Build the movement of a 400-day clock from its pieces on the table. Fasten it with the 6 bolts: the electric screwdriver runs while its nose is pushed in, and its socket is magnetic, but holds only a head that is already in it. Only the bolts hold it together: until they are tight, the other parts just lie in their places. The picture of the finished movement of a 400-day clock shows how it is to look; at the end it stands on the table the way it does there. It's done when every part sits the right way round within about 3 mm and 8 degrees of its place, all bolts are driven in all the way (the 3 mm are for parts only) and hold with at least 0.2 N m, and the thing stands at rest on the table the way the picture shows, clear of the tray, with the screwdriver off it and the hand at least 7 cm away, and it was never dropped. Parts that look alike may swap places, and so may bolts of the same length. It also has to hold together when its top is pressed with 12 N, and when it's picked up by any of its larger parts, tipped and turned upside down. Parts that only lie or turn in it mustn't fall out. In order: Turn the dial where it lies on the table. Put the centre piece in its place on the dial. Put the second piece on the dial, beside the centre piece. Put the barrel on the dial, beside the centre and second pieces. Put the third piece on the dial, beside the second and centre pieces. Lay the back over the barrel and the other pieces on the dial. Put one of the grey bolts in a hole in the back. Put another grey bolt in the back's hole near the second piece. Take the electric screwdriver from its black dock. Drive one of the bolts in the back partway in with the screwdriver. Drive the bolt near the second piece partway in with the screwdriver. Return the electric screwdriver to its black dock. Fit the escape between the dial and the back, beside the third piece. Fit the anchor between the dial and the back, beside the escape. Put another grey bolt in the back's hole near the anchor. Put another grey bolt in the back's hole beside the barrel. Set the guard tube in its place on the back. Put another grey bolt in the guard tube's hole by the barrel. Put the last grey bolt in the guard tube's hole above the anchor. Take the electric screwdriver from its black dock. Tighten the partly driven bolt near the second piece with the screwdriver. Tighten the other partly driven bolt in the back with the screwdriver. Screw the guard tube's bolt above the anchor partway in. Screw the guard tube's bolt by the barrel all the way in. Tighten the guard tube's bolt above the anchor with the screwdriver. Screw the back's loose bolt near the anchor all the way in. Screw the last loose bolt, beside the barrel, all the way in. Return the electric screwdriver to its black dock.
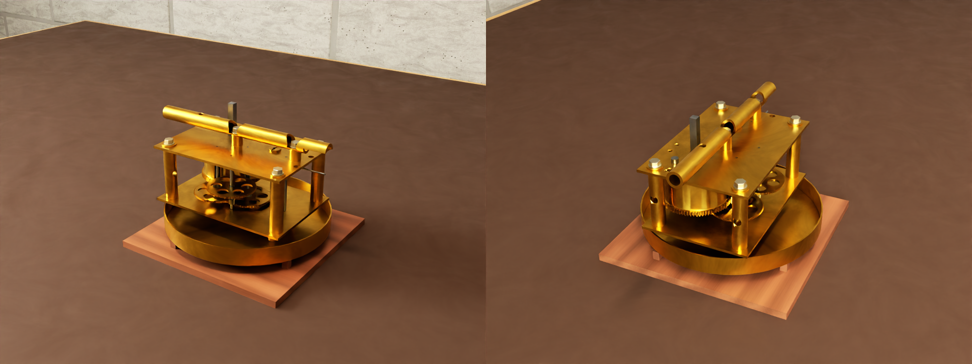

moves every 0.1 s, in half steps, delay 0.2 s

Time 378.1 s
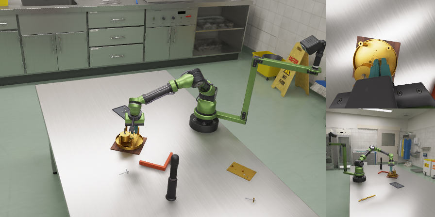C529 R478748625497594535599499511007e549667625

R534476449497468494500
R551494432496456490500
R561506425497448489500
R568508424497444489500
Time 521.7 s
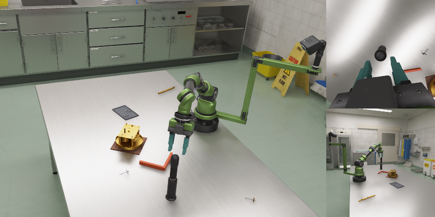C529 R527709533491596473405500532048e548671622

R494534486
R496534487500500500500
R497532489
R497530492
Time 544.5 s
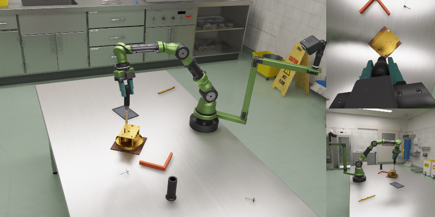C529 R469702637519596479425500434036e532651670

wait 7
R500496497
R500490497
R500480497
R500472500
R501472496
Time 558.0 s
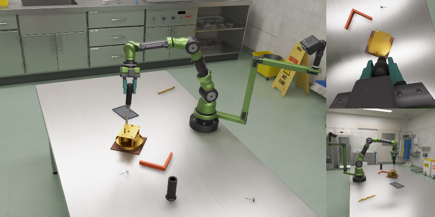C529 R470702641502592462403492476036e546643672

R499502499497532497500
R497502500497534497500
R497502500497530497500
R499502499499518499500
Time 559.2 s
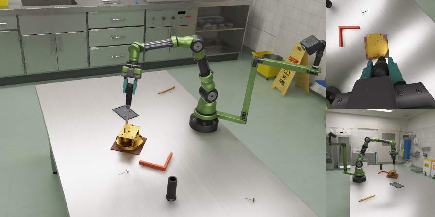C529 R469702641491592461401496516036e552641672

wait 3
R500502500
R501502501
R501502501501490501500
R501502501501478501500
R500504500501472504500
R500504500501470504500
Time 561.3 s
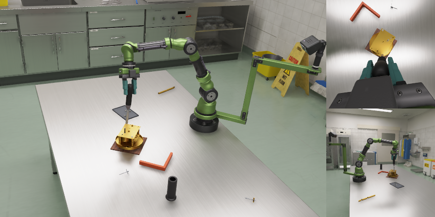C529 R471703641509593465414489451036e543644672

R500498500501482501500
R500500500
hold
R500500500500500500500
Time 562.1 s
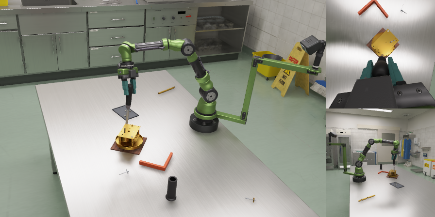C529 R471703641514594468425489435036e540646672

hold
hold
hold
R499498496
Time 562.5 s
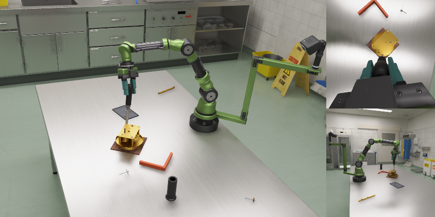C529 R471703641514594468425489435036e540646672

R496498493504500499500
R494498489506500497500
R493500487507500496500
R493500487507500496500
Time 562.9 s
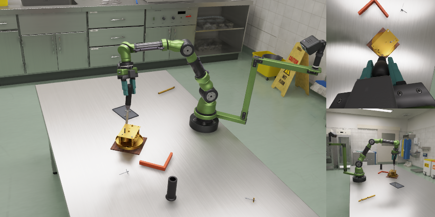C529 R471703640515594470425491435036e539647671

R494500489506500497500
R494500489506500497500
R493500487506500497500
R494500491503500497500
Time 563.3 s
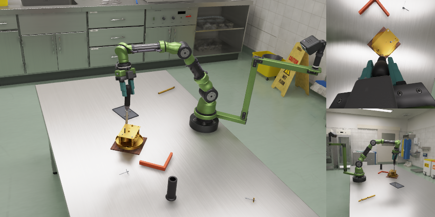C529 R469702638518595475425497434036e535649669

hold
hold
hold
hold
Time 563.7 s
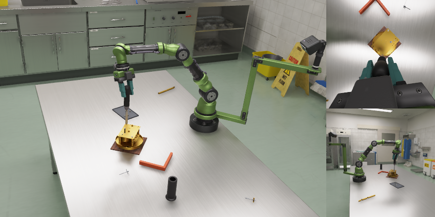C529 R468702637519596478425500434036e533651667

hold
hold
hold
hold
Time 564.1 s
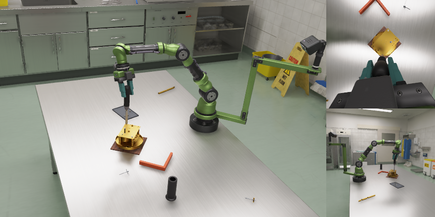C529 R468702637519596478425500434036e533651667

hold
hold
R500500500
R500502500
R500502500500500500500
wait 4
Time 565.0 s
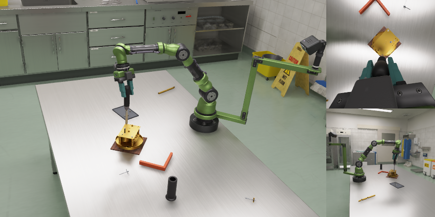C529 R468703637519596478425500434036e533651667

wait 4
R500504500
hold
R500506500
R500508500
R500508500
hold
hold
hold
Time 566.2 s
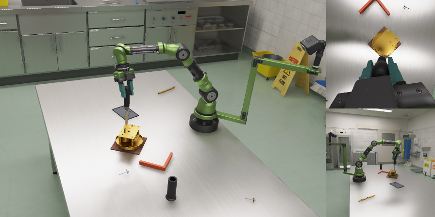C529 R468703637519596478425500434036e533651667

hold
hold
hold
hold
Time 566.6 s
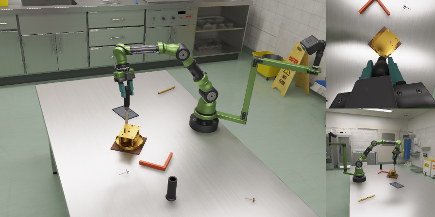C529 R468703637519596478425500434036e533651667

hold
hold
hold
hold
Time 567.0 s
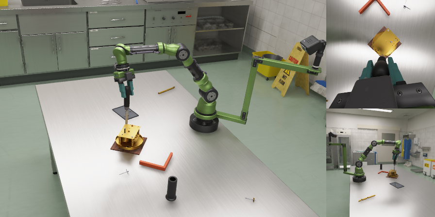C529 R468703637519596478425500434036e533651667

hold
hold
hold
hold
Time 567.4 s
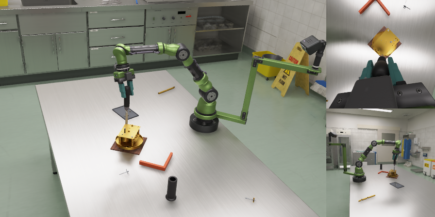C529 R468703637519596478425500434036e533651667

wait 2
R500502500
R499496499
R499488499
R499474501
R501460501
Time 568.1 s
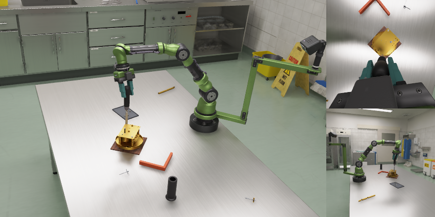C529 R468703636519596478425500434036e533651667

R504464499
R504474496
hold
R501496499
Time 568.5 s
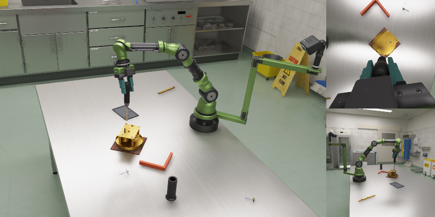C529 R469697636519596478425500434036e533652667

hold
hold
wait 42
R503498494
R504498487
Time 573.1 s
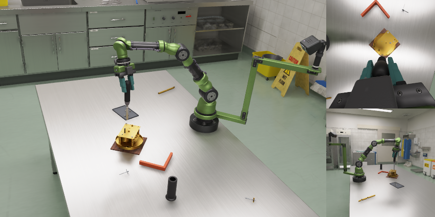C529 R469695636519596478425500434036e533651667

R507498479
R510500470
R514500458
R517498446
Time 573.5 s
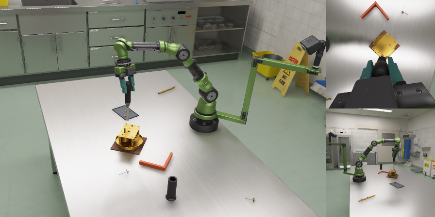C529 R470695632519596478425500434036e533651666

R520498441
R520498441
R520496441
R519496442
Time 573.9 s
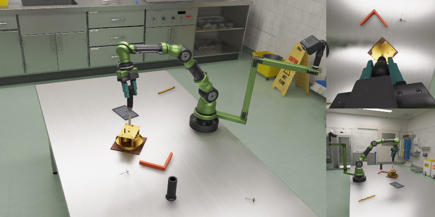C529 R474695621519596478425500434036e534651662

R516502445
R513510451
R507520473
R501524493
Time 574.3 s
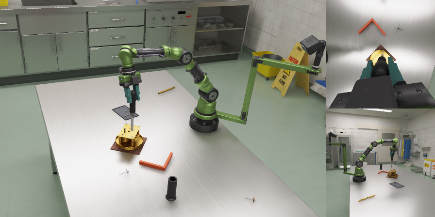C529 R478696608519596478425500434036e535653657

R499514501
hold
hold
hold
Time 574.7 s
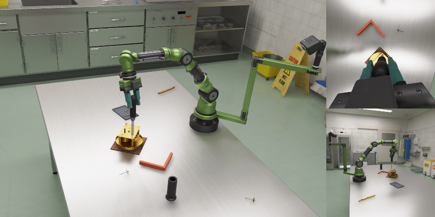C529 R478700606519596478425500434036e535653656

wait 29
R500500500
R500504500
R500506500
R499504501
R499502501
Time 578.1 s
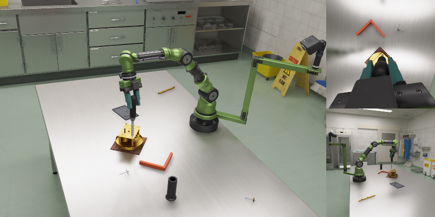C529 R478700606519596478425500434036e535653656

hold
R500500500
hold
hold
hold
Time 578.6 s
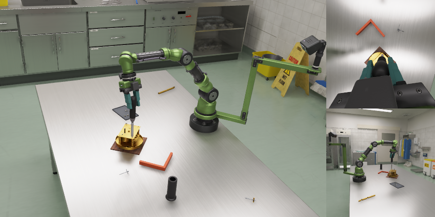C529 R478701606519596478425500434036e535653656

hold
hold
hold
hold
R499498501
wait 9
R500500500
R500500500500502500500
R499500499500514500500
R497500497500526500500
R497500497500532500500
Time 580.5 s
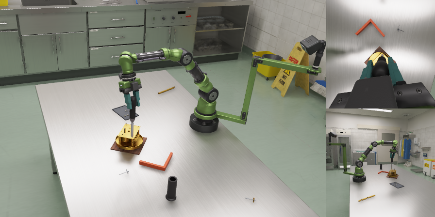C529 R478701606519596478424500435036e535653656

R497500500500532500500
R497498500499532501500
R499498501499532501500
R500498500500532500500
